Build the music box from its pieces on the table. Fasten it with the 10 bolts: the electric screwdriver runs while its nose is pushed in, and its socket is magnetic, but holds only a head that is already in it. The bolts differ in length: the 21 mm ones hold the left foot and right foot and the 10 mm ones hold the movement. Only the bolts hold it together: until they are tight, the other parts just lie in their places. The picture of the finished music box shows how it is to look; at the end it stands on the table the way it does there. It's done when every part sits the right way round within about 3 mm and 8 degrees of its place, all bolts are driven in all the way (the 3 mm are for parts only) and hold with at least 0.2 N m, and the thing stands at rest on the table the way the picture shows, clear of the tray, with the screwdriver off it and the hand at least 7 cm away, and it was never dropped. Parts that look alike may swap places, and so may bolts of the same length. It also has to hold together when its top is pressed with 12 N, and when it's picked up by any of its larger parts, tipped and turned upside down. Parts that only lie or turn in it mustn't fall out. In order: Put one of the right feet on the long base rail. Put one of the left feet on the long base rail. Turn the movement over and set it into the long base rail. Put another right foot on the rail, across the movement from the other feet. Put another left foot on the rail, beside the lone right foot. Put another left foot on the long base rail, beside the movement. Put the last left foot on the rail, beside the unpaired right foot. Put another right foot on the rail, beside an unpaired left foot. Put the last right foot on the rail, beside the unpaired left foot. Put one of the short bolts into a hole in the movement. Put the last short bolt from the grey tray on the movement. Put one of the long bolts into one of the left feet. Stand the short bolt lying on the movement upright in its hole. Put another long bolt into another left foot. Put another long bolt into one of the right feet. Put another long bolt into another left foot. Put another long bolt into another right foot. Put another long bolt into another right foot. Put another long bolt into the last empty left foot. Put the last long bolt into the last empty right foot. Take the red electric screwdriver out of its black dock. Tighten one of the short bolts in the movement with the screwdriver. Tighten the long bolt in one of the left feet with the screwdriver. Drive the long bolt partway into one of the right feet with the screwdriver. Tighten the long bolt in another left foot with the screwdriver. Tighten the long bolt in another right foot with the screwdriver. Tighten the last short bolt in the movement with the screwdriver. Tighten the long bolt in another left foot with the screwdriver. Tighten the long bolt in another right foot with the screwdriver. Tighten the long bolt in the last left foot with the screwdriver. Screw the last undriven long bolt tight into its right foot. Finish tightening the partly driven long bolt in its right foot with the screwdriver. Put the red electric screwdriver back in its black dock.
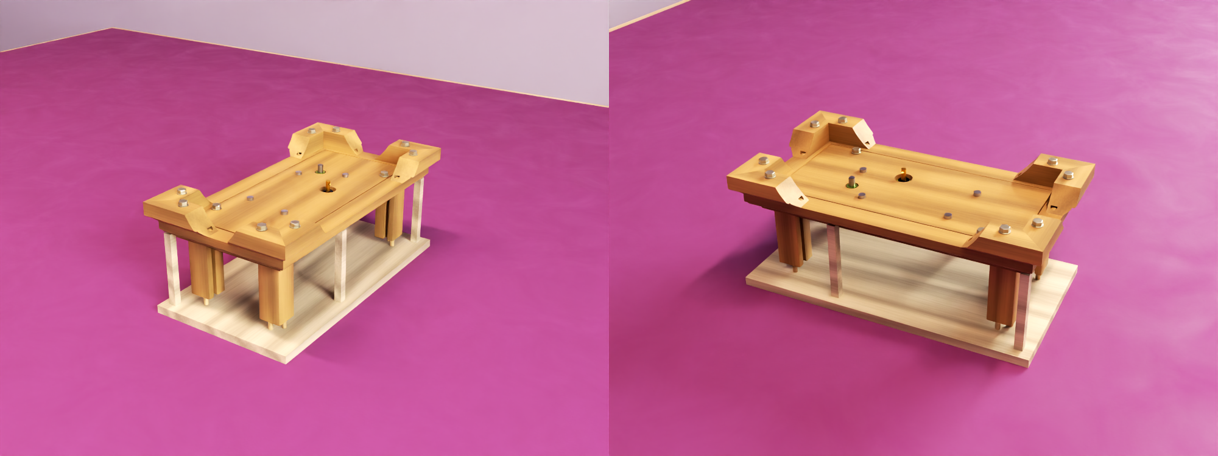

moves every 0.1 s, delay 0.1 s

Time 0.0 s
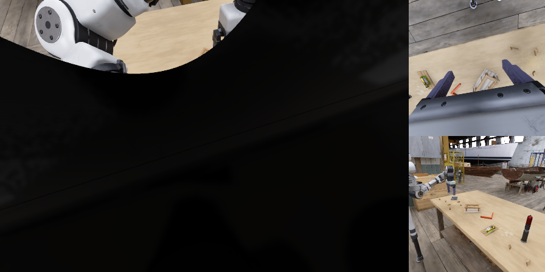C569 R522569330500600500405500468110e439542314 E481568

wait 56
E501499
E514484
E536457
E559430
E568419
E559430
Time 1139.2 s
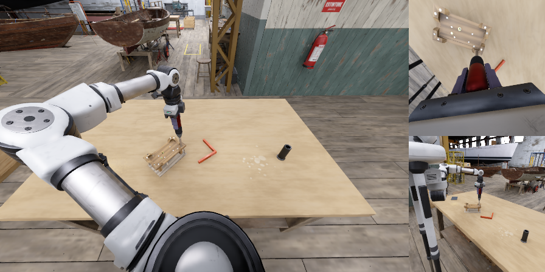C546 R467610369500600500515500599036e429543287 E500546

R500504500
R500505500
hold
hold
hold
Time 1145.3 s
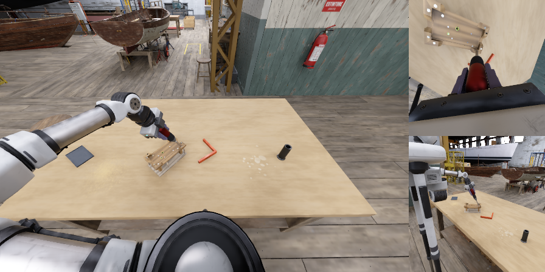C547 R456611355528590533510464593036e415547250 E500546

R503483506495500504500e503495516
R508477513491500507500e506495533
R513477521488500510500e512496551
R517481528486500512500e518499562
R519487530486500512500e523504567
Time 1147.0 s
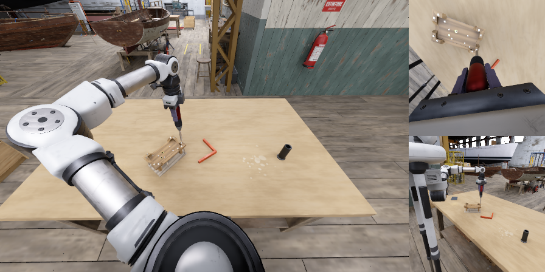C547 R467602374501600501515499599036e430546291 E500546

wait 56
R499502499
R498505498
R497506498
R499505500
R500504500
R500504500
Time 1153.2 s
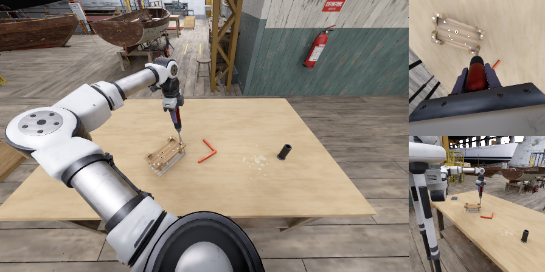C547 R467605373501600501515499599036e429547290 E500546

R500503499
hold
R500500500
R500501500
R500501500499500500500
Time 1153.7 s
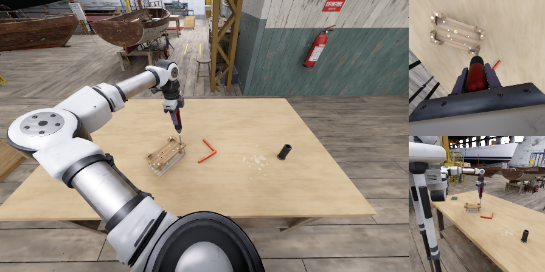C547 R467606373501600501515499599036e429548291 E500546

hold
hold
hold
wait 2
Re503491499
hold
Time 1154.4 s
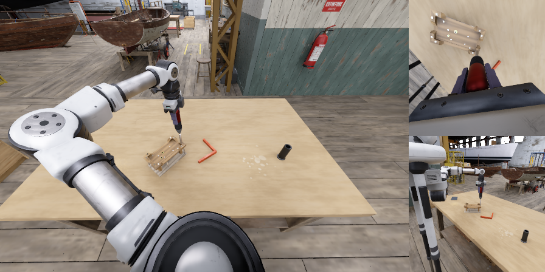C547 R467606373501600500515499599036e429547291 E500546

hold
hold
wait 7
R500502500
R500503500
hold
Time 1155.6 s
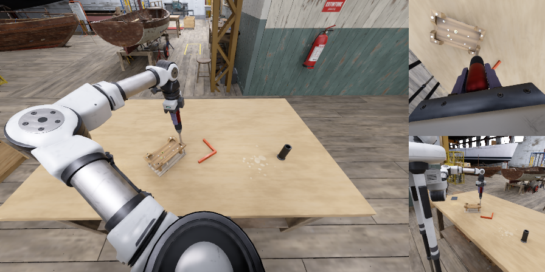C546 R467607373501600500515500599036e430546291 E500546

hold
hold
R500503499
hold
hold
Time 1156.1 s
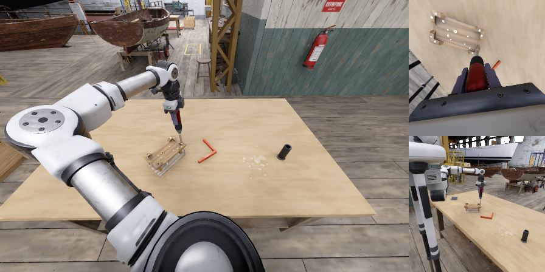C546 R467607373501600501515499599036e430546291 E500546

hold
hold
R499503500
hold
hold
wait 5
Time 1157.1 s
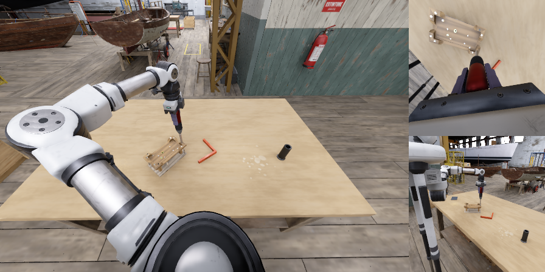C546 R467607373502600500515499599036e430547291 E500546

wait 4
Re506487499
hold
R499498500
R498496500
R497498500
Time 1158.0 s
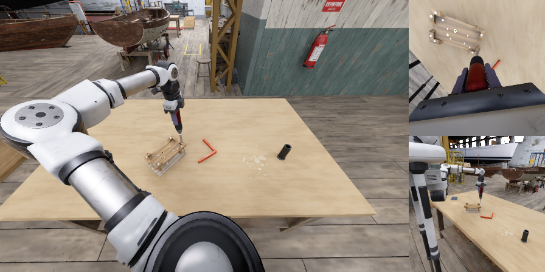C546 R467607373502600500515499599036e431543290 E500546

R497500500
hold
hold
hold
hold
hold
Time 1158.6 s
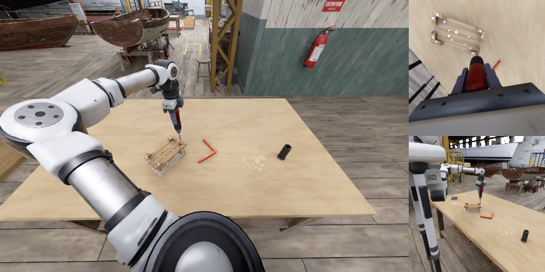C547 R466606373501600500515500599036e431543290 E500546

R500500500
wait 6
Re503492499
hold
hold
hold
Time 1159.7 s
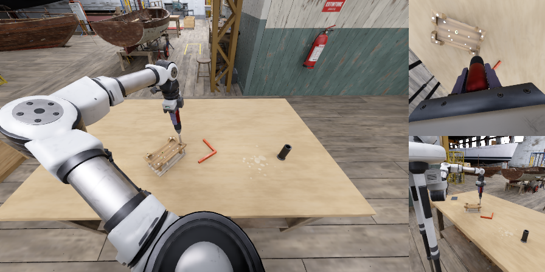C547 R466607373501600500515500599036e432541290 E500546

hold
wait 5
R501501501
R501502501
R501502501
R500503500
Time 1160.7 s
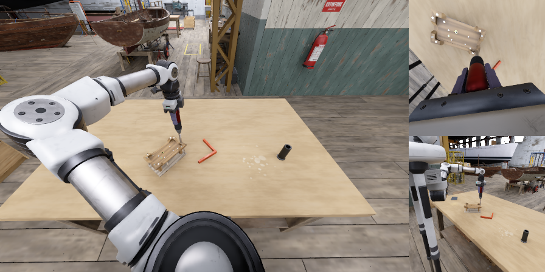C546 R466607374501600500515500599036e432541290 E500546

hold
hold
hold
R499503500
hold
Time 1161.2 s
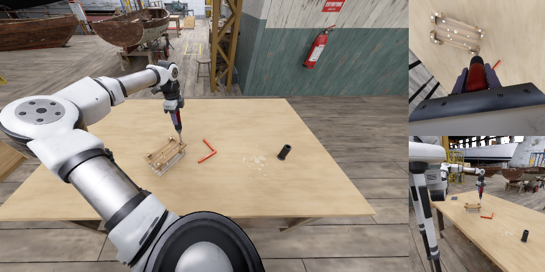C546 R467607374501600500515500599036e432541290 E500546

hold
hold
hold
R500503501
hold
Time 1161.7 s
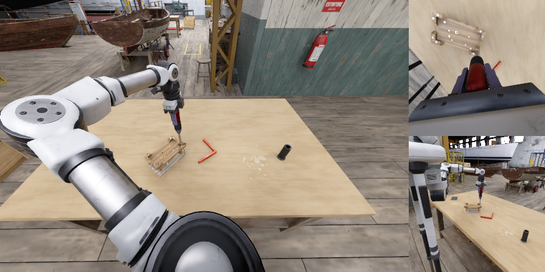C546 R466607374500600500515500599036e432541291 E500546

hold
R500502500
R500503500
hold
hold
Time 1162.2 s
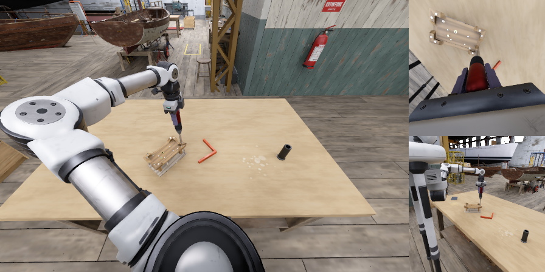C546 R467608374501600500515500599036e432542291 E500546

hold
hold
hold
Re504491499
hold
